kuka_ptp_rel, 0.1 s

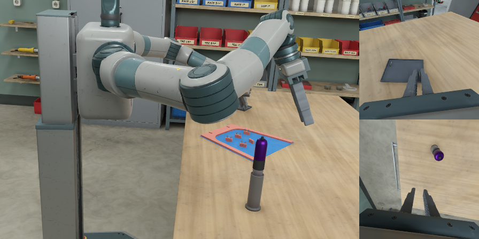R joints 100 67 -76 118 -99 99 -122, 586 -418 312, 40 -14 -90, 19 98 -6, 27. L joints 76 58 -96 80 -144 64 -78, 750 625 31, 47 53 -70, 82 -56 12, 12. Torso joints 635. Base. Camera 103 -1354 632, 14 93 -33, 99 -13 6

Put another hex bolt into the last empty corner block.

L: PTP_REL {A1 -0.09, A2 0.14, A3 -0.03, A4 0.02, A5 0.11, A6 -0.52, A7 -0.41}
